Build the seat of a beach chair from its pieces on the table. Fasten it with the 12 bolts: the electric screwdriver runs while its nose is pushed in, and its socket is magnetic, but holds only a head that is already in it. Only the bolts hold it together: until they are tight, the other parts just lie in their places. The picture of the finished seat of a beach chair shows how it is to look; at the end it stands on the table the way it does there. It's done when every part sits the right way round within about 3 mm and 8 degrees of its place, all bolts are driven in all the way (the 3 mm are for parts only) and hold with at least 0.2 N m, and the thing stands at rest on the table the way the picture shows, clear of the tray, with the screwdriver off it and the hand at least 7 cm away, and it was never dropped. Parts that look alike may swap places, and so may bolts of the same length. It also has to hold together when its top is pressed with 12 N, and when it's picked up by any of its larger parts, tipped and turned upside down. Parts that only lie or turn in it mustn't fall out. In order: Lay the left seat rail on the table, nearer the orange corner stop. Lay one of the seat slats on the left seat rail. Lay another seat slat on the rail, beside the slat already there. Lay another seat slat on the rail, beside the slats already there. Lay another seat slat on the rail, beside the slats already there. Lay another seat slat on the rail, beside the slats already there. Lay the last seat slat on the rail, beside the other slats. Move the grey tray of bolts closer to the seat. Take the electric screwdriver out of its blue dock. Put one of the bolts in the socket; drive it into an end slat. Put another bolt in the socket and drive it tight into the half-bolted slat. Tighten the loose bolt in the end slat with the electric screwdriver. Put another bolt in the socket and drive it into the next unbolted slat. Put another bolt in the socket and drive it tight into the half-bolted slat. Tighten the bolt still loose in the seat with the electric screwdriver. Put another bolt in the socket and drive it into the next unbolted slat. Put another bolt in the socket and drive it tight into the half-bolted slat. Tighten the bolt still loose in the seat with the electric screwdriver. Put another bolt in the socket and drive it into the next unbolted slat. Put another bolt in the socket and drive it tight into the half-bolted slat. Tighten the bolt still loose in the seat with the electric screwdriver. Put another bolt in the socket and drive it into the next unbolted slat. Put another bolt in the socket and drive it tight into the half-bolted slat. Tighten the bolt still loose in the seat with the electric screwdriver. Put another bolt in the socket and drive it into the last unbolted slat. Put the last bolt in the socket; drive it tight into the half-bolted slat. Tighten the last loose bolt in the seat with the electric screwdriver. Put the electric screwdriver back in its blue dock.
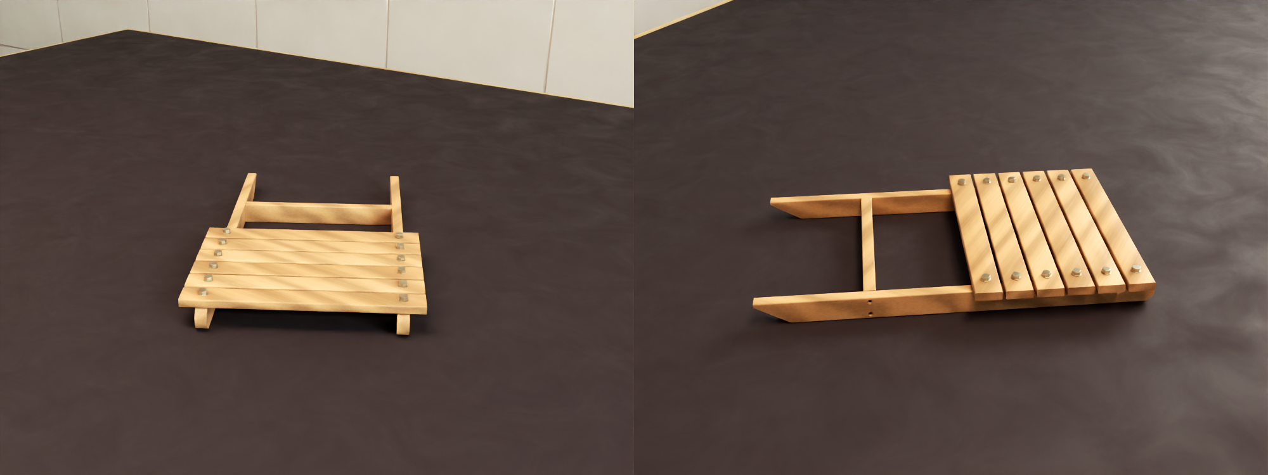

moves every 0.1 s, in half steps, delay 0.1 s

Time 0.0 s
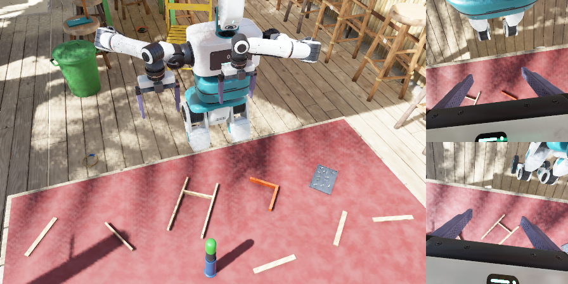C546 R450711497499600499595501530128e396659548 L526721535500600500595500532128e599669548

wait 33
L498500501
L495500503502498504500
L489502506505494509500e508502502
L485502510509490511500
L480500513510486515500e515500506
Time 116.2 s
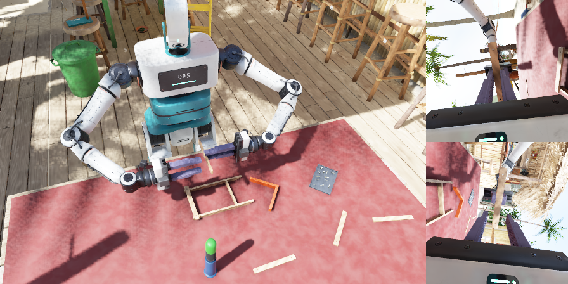C546 R491733450595501531501400499044e367725475 L494734463405500468500600500017e590721550

R500500500
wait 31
R500500500500500500494
R505500502
R514502504500500500488
R523502508e516518500
R528500510e520526503
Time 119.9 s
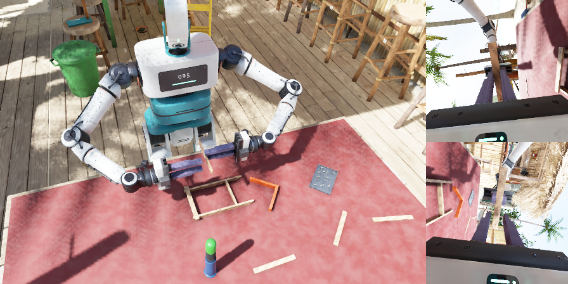C546 R492734451595501531501400499032e368726475 L494734463405500468500600500017e590721550

R525498509
R516500505e513516502
R507500501
hold
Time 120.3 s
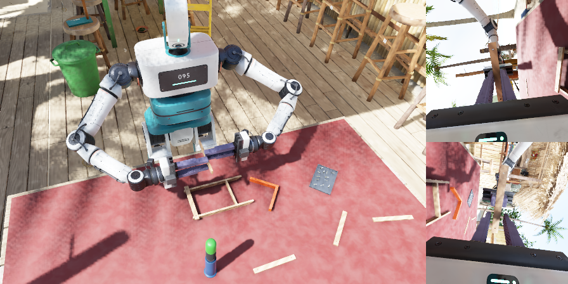C546 R497733453595501532501400499032e371730475 L494734463405500468500600500017e590721550

R500500500
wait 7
R500500500498500501468
hold
hold
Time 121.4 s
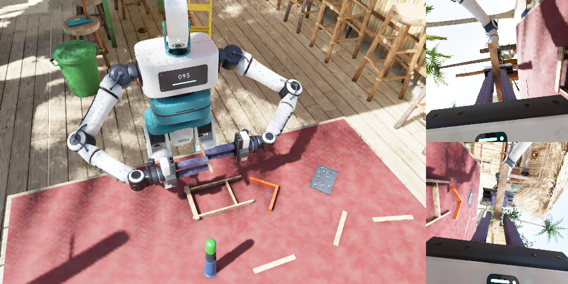C546 R497734453595501531501400500032e372730475 L494734463405500468500600500017e590721550

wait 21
L500500500500500500519
hold
hold
hold
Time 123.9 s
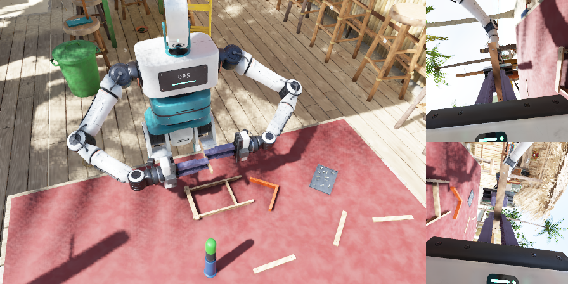C546 R497733453595501531501400500017e372730475 L494734463405500468500600500017e590721550

hold
hold
hold
L506500503e500506509
L516500505
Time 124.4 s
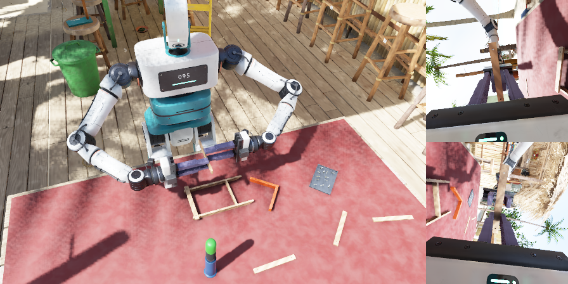C546 R497734453595501531501400500017e372730475 L494734463405500468500600500036e590721550

R500502500 L534502511501500497500e507500526
R500504500499500503500e504506503 L554506518502500492505e512496539
R504514500496500514500 L567514530508500477500e520478548
R510528497492500527500e506484485 L573524537514500458500
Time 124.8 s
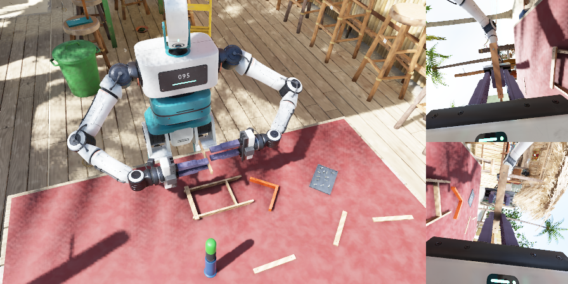C546 R497734453595502532502400501017e372731475 L501734466405503468503600501036e591721556

R510546492486500542500 L577534544518500442500
R511562491483500555500 L583538550521502431508
R509568488480500563500 L589542554523502426500
R508570486479500566500 L592542555524500423500
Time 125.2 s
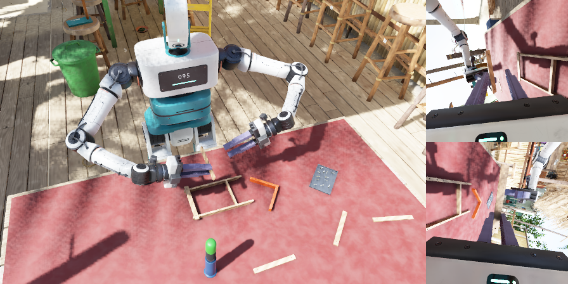C546 R500744452590533530531406510017e374723469 L518741476415544471542590514044e597706566

R504568486480500568500 L593540554526500422500
R502566483480502568500 L596538554526500422505
R501566481478502567500e599430459 L593534554525500425500
R500562484478500567500 L589528554522502428500
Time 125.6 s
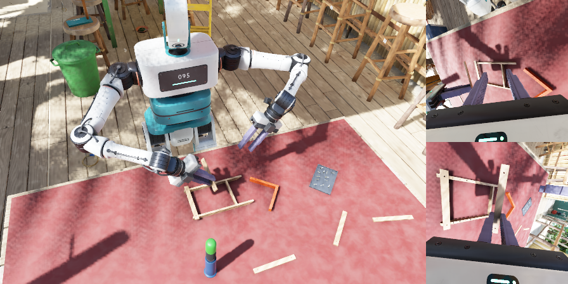C546 R501759449562576522572435523017e388707459 L538749488455588484583548528049e598697567

R499558482479500566500 L574520544518502442500
R499556482479500566500 L552512528514500458500
R498554485478500564500 L528508517510500476500
R499548487478500560500 L508504507504502491500
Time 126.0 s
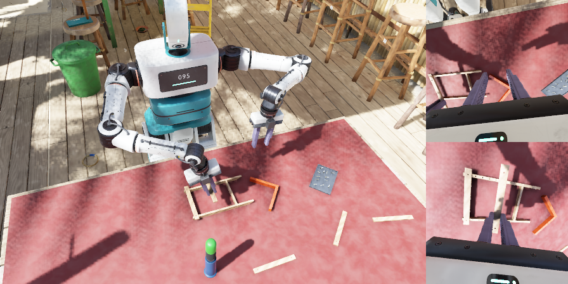C546 R501773445516598507594483531017e416697456 L554754497496600497594504533049e598696561

R501536490483500548500 L501500502
R502524495490500531500
R499514498495500516500
hold
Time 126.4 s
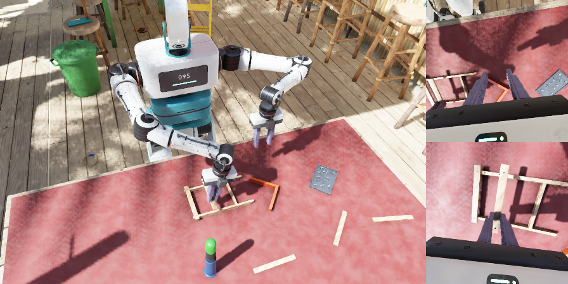C546 R501781442480598493593521530017e443698464 L555754498501600499595500532049e598696560

hold
R501500502500498500500
hold
R503500501500500500500
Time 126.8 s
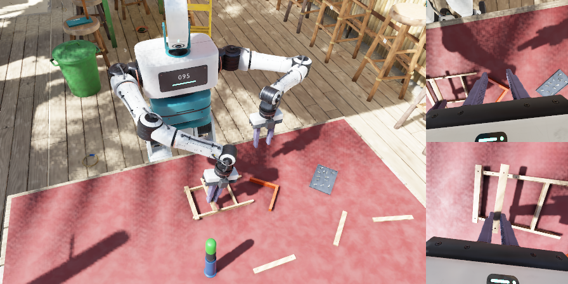C546 R501782442477597493592524530017e444698465 L555754498500600499595500532049e598696560

hold
R500502500
hold
hold
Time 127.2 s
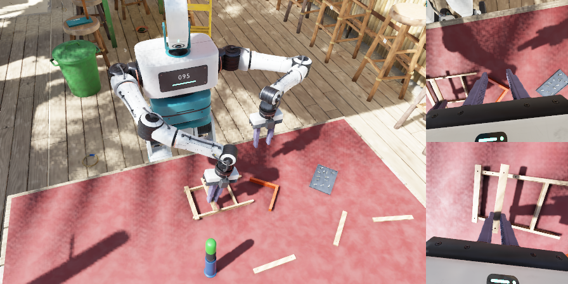C546 R501782442477597492592524530017e445698465 L555754498500600499595500532049e598696560

hold
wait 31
R495500498e497492499
R489502497
R478508494
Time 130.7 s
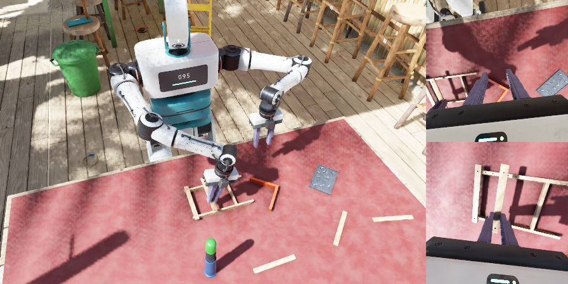C546 R501782442477597493592524530017e444698465 L555754498500600499595500532049e598695560

R465514490
R460512485501500497500
R459514488
R466516492
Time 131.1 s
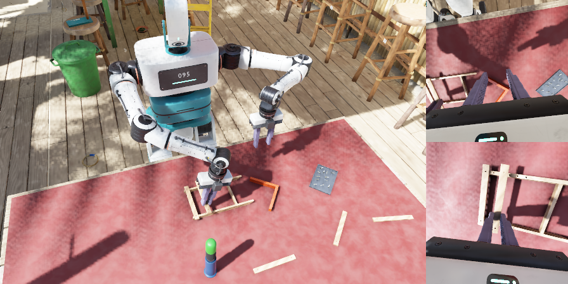C546 R494784440478597492592523530017e438698462 L555754498500600499595500532049e598694560

R476516493
R486512496
R492508498
R496504497
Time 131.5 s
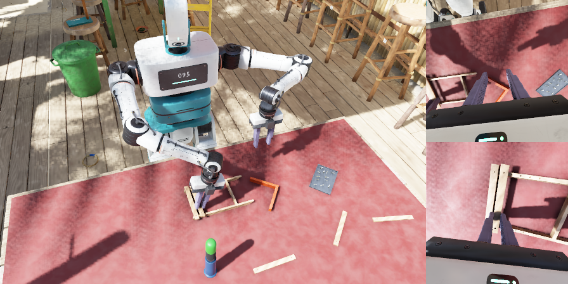C546 R489787438478597493592523530017e432699460 L555754498500600499595500532049e598694560

R499502498
hold
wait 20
R500502500500502500500
R498504501
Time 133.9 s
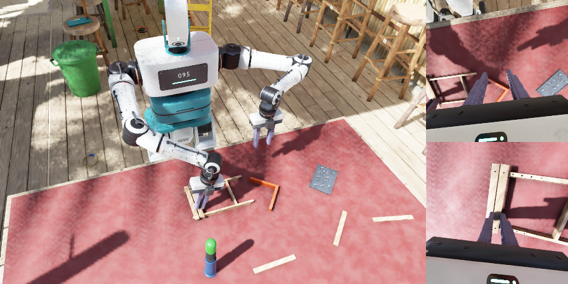C546 R488788438478597493592523530017e432700460 L555754498500600499595500532049e598694560

R498506501
R500504500500500500505
R500502500
R500502500500500500514
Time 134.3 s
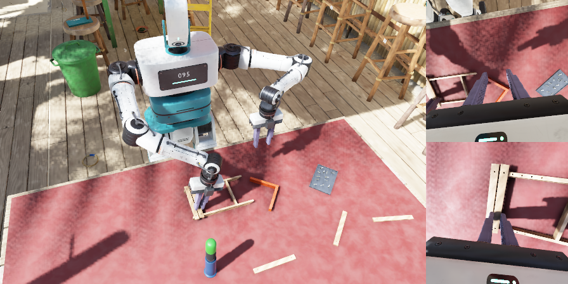C546 R488789438478597493593523529017e432700460 L555754498500600499595500532049e598694560

hold
R500500500500500500487
R500500500
hold
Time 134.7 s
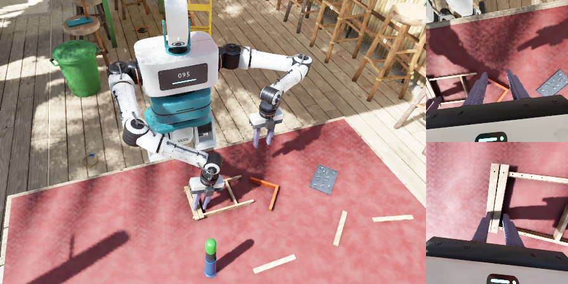C546 R488789438478597493593523529031e432700460 L555754498500600499595500532049e598694560

hold
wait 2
R500500500500500500504
hold
hold
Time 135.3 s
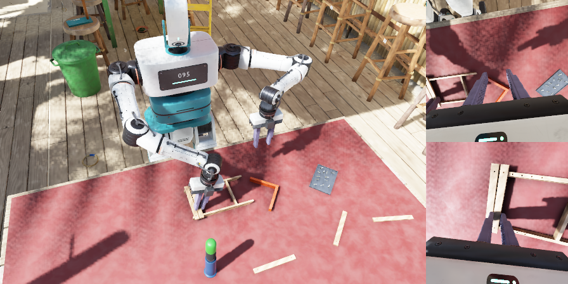C546 R488789438478597493593523529018e432700460 L555754498500600499595500532049e598694560

hold
R500500500500500500505
hold
R500500500500500500503
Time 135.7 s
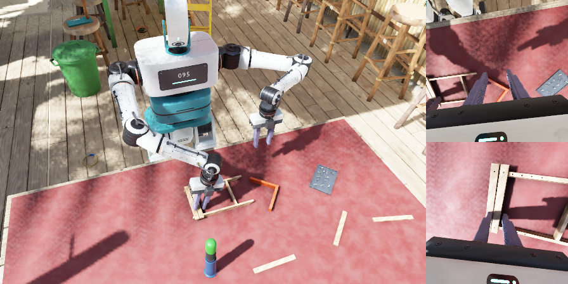C546 R488789438478597493593523529027e432700460 L555754498500600499595500532049e598694560

hold
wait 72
R500498500
R503488501
R505476502
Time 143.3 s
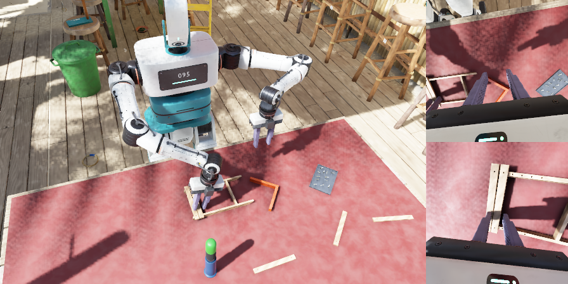C546 R488788438478597493593523529030e432700460 L555754498500600499595500532049e598694560

R506460503
R498450505499500498505
R478452510501500497500
R456458515503500496500
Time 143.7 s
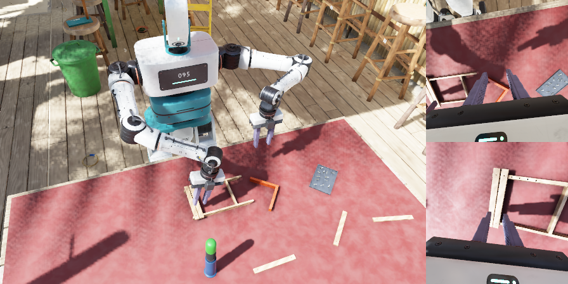C546 R488779439479597492593522529030e431696459 L555754498500600499595500532049e598694560

R433464519503500494500e412470482
R418470520502500492507
R413472520503502494500
R413470520505502493503
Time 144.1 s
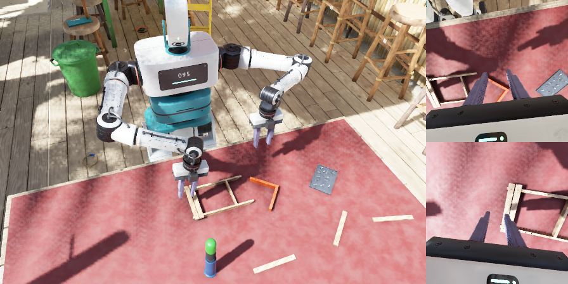C546 R473772443485599494594517530037e412690455 L555754498500600499595500532049e598694560

R413470520505500493500
R411472521503500494503e395480521
R411472521503500494500
R411472521505500493503
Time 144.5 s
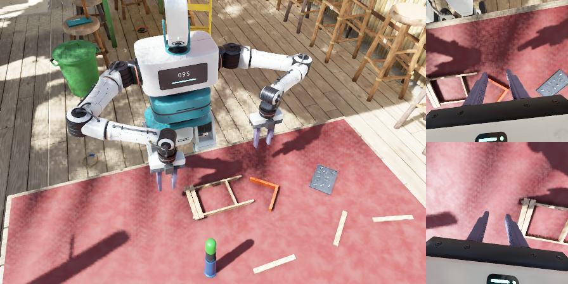C546 R453765447491599495595510530043e388686457 L555754498500600499595500532049e598694560

R411472521505500493500
R411472521503500494503
R415474520503500494500
R426476515504500495500
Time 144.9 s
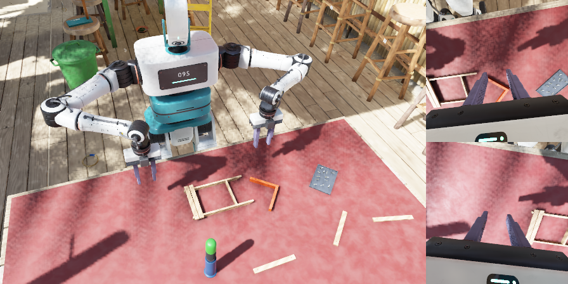C546 R434758451497600498595503530049e364685468 L555754498500600499595500532049e598694560

R447482511
R468490508502500499500
R487496505
R496498500
